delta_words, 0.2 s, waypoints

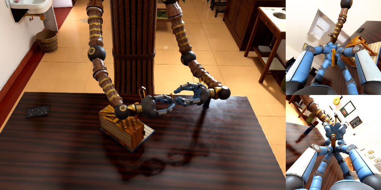R 173 926 979, 94 8 32, 33 -12 -94, 13, tips 0 -15 177, 16 2 177, 1 17 177, -16 -2 178. L 219 902 1027, -98 -9 -19, -20 11 97, 47, tips 0 33 179, 33 0 179, 0 -33 179, -33 0 179. Base. Camera 1982, 1 66 75, 100 -2 0

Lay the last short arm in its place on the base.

R left 5 close 13t500500500i496498498m499497498r504501498 L right 5 down 1 away 1 open 1t500499500i500500500m500500500r501500500 B500500500
